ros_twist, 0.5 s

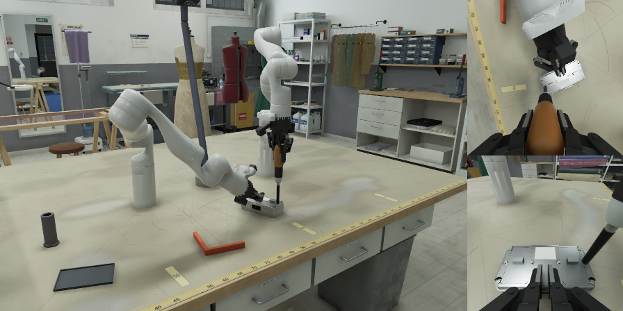R 400 -18 67, -25 79 -57, 95 30 0, 8. L 456 36 237, 0 0 -100, -99 14 0, 36. Camera 1424 -866 599, -78 56 -27, 58 81 0

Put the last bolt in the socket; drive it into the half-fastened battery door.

right_twist: {linear: {x: 0.000, y: 0.000, z: 0.000}, angular: {x: 0.00, y: 0.00, z: 0.00}}
right_gripper: {position: 0.009}
left_twist: {linear: {x: -0.001, y: 0.000, z: -0.007}, angular: {x: 0.00, y: 0.00, z: 0.00}}
left_gripper: {position: 0.020}
